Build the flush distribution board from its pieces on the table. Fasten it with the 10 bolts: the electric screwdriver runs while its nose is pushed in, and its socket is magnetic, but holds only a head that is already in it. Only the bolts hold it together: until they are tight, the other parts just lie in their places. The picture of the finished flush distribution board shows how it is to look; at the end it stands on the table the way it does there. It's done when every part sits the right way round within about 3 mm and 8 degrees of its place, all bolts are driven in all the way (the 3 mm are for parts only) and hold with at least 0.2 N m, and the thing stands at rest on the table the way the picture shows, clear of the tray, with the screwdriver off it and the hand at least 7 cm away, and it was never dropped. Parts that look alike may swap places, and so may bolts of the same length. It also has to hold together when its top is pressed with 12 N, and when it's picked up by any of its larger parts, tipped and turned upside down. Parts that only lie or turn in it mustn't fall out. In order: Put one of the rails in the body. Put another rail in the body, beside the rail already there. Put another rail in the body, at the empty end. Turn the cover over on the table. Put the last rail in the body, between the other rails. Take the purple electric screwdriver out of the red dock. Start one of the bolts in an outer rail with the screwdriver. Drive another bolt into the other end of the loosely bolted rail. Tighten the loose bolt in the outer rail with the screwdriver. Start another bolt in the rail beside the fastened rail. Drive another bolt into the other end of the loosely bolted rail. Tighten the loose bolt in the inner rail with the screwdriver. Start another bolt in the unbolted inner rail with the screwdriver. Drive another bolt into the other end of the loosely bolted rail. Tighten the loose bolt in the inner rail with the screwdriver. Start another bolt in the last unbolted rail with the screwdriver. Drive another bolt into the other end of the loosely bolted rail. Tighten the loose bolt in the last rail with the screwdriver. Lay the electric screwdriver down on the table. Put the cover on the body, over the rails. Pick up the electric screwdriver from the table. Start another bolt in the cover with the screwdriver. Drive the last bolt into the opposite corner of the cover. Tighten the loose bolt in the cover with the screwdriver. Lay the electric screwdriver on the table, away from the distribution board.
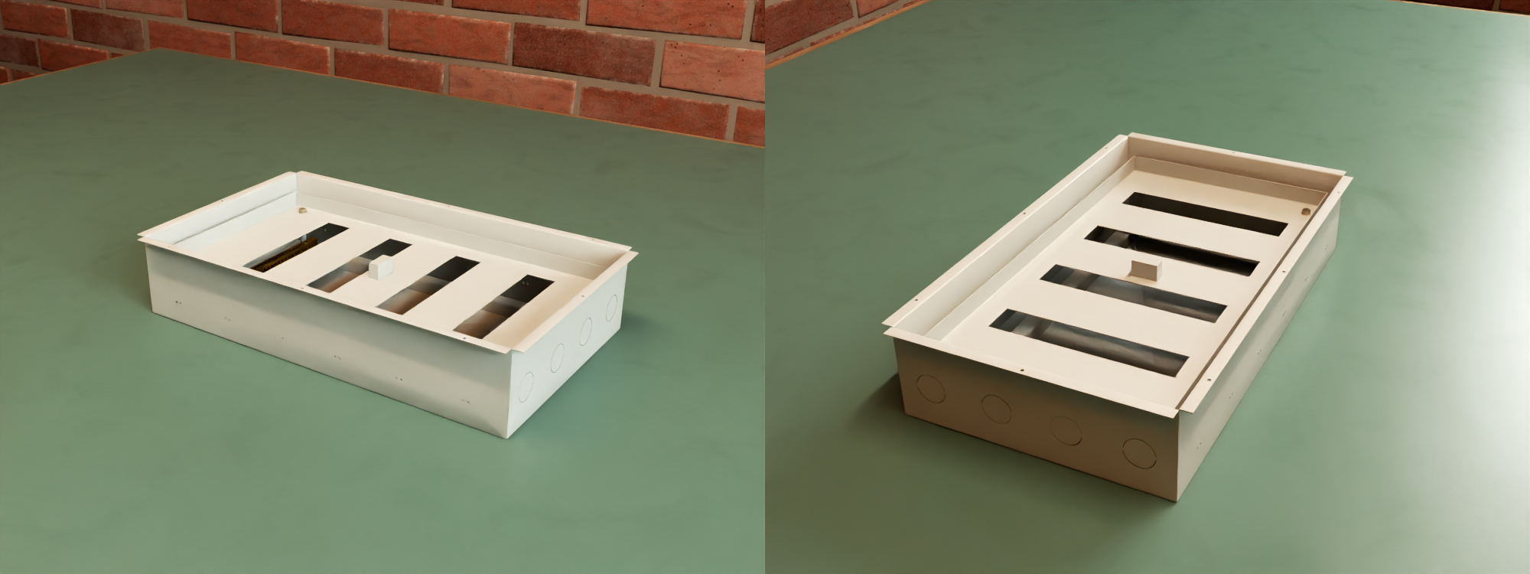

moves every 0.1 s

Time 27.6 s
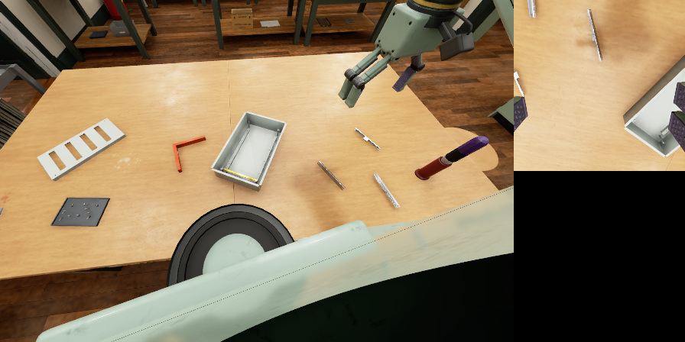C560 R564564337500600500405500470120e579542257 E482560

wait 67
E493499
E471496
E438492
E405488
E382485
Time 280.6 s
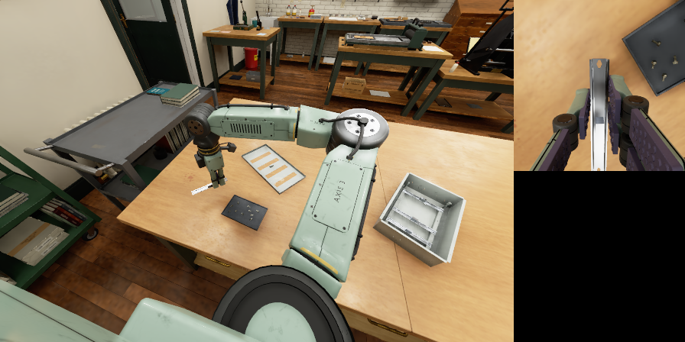C546 R468623355499600500544500410015e553555325 E517547

R554499496500538499500
R554500496499538500500e537489464
R554500497499538500500
R555500497499538500500e535506464
R555500496500538499500
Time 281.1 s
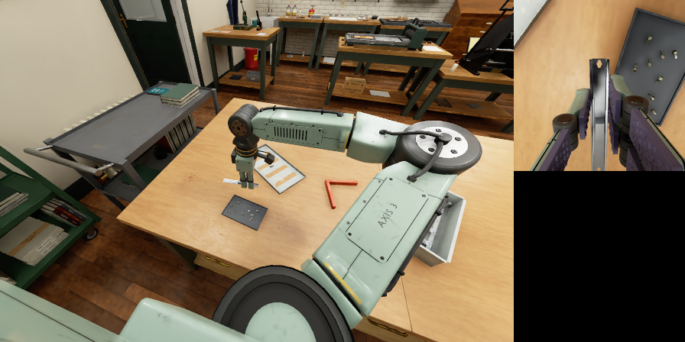C546 R497622353499600500475500403015e573552305 E517547

R553500495500537499500
R552499496500538499500
R554499496500539500500
R554498495500538500500e517493459
R553498495499537500500
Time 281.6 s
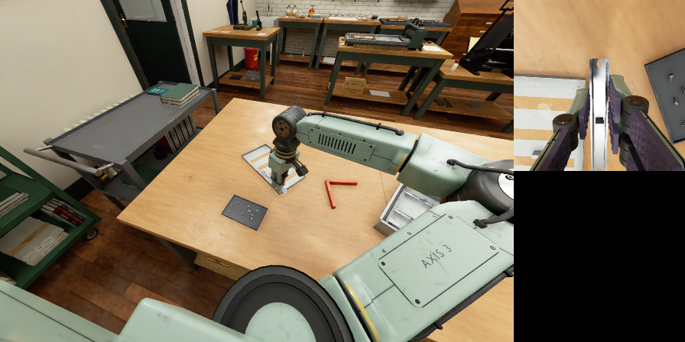C546 R524622350500600501419500442015e586552284 E517547

R554498495499538499500e513500464
R554499496500538499500e513511467
R553500496500538499500
R552500496500537500500
R553499496500538500500e503495474
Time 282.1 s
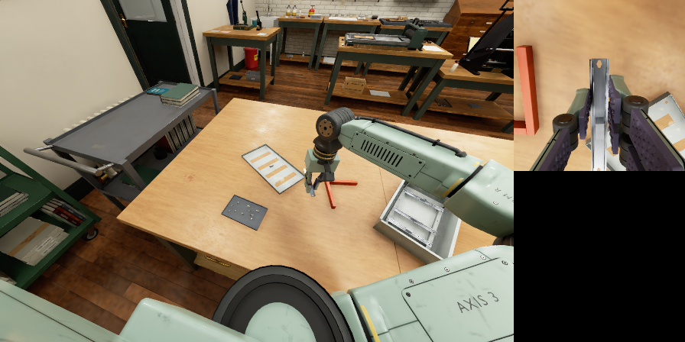C546 R552621348500600500400500507015e591554266 E517547

R555498496500538500500
R555497495500538499500
R554498494500538499500e500495482
R555498494500538499500
R554499495500537500500e499496489
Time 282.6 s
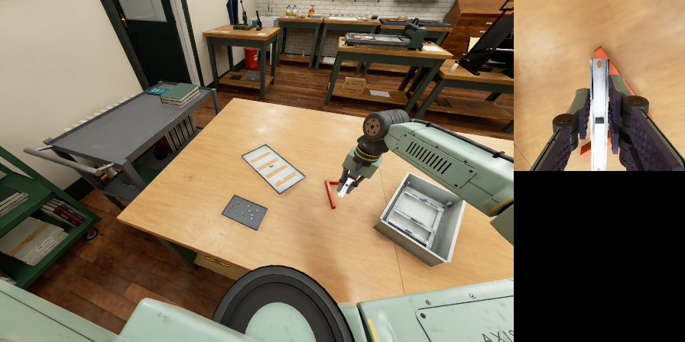C546 R581620345500600500429500570015e592552256 E517547

R554500496500538500500
R553499496500538499500
R552498495500538499500e500498499
R552499495500537499500
R553500496500537499500e500500506
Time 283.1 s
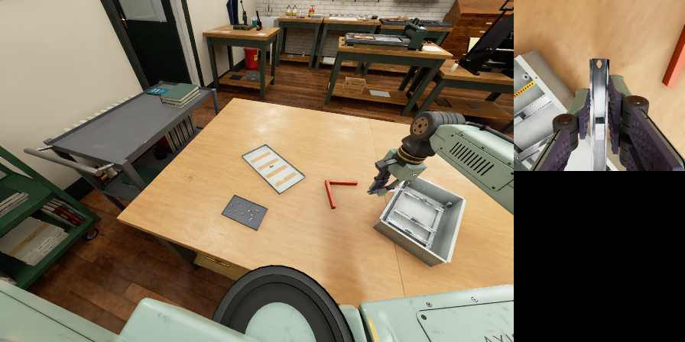C546 R610620343499600500491500600015e592552254 E517547

R552501496500537499500
R554499496500538499500
R552498496500537499500e500506517
R550499497500535499500
R543498498500530499500
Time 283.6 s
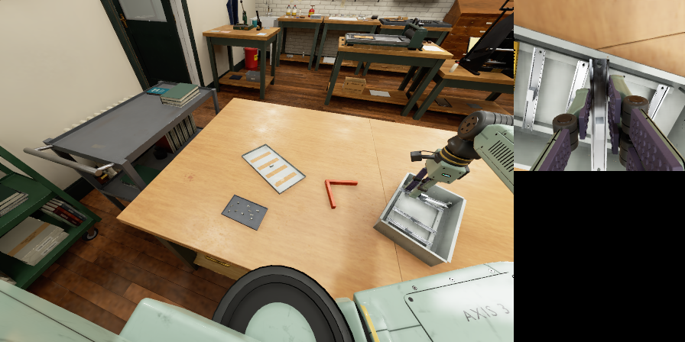C546 R637619340499600500555500583015e592555262 E517547

R531498499500522499500
R519499500500514499500
R508500500
R502500501500501499500
hold
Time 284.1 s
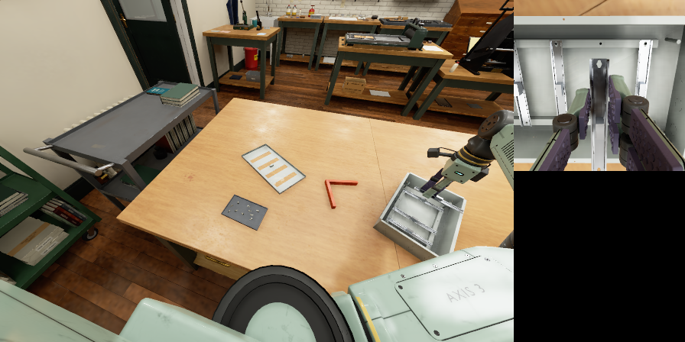C546 R647619340500600500573500568015e592558267 E517547

hold
hold
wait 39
R499501500
R498508502e500500501
R497515504
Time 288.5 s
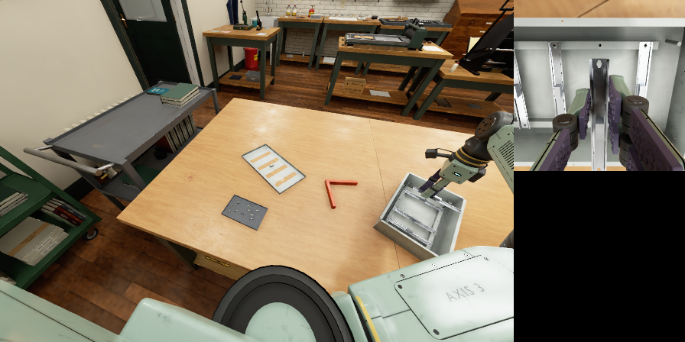C546 R646621341500600500573500568015e592558268 E517547

R497522504
R498527503
R499528502
R500526502
R500523501e502509500
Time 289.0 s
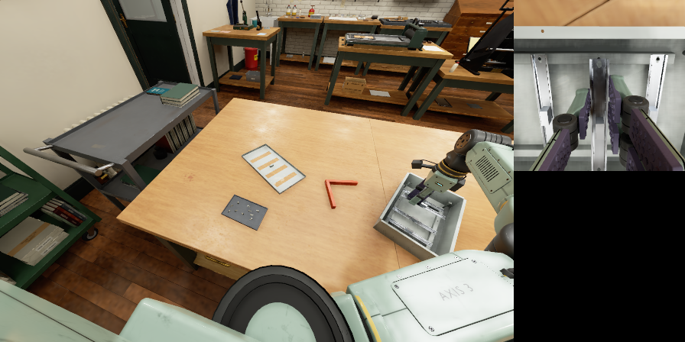C546 R645634342500600500573500569015e594564268 E517547

R500518500
R500510500
hold
hold
hold
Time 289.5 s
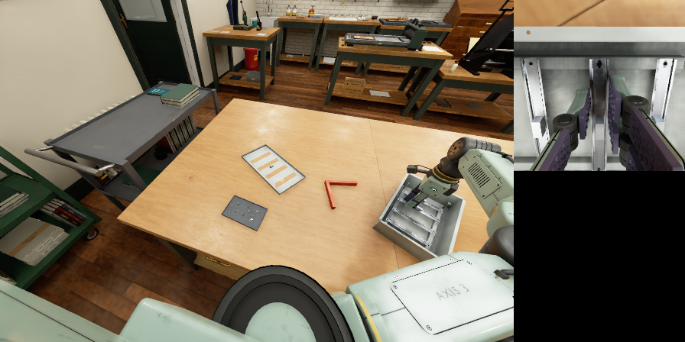C546 R645639342500600500573500569015e594567268 E517547

R500500500
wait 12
R499501499
hold
R500501500
R500501500
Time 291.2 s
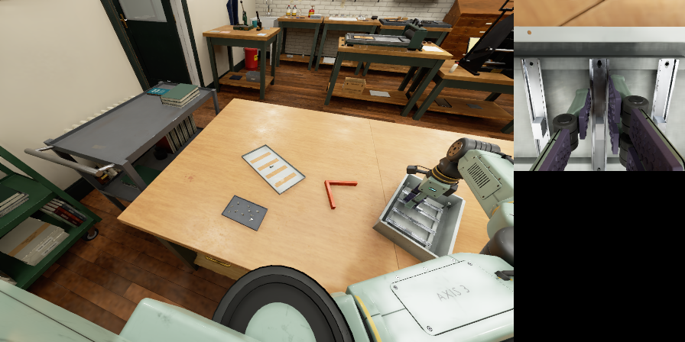C546 R645640342500600500573500569015e594567268 E517547

R500502500
hold
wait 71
E495501
E476506
E446515
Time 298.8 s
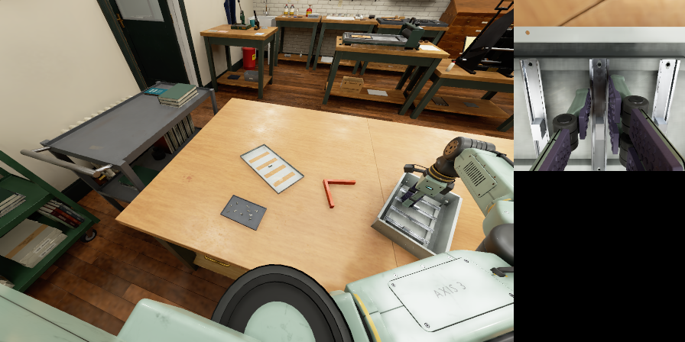C547 R643640345500600500571500570015e593567270 E516547

E420522
E410525
E424521
hold
hold
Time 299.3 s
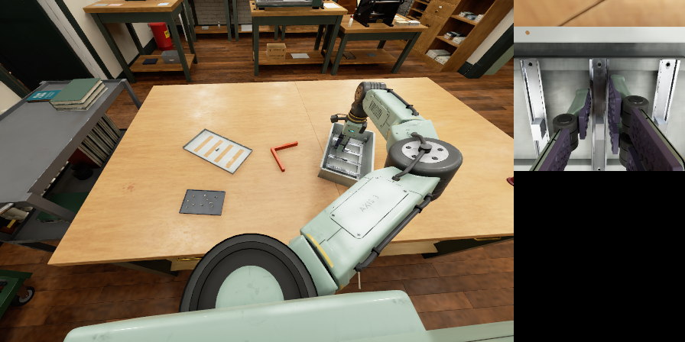C553 R591638392500600500539500592015e573565303 E494554

hold
hold
hold
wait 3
R500500500500499500514
R500500500500499500510
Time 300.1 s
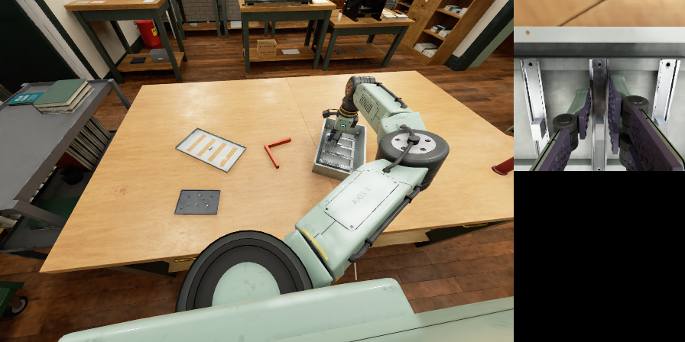C553 R586638394500600500537500593015e571565305 E492554

R500500500500500500500
hold
hold
hold
hold
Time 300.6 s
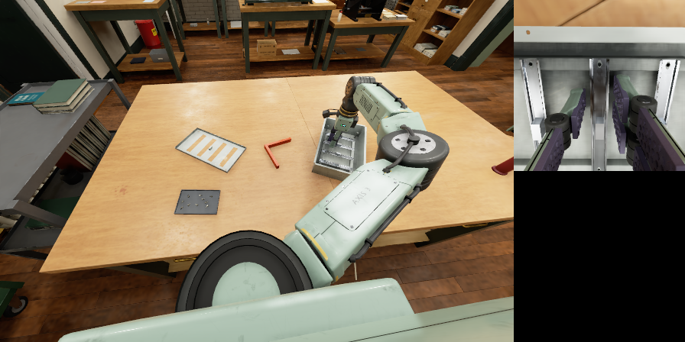C553 R586638394500600500537500593026e571565305 E492554

R500495500
R501487500
R501477500
R500468500e496483499
R499464500
